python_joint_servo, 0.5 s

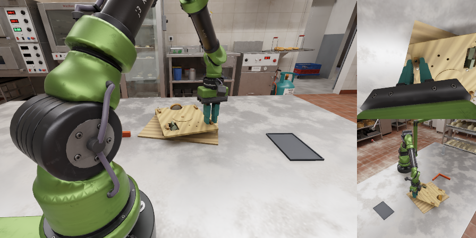R joints 33 36 -1 95 -14 57 -64, 377 -255 50, 0 0 -100, -24 97 0, 20. Camera -174 -122 314, 90 -2 -43, -3 -100 -1
arm.servo_j([0.583, 0.625, -0.016, 1.665, -0.253, 0.996, -1.111])
arm.gripper.move(0.020)

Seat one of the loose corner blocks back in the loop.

arm.servo_j([0.583, 0.607, -0.017, 1.662, -0.260, 1.020, -1.119])
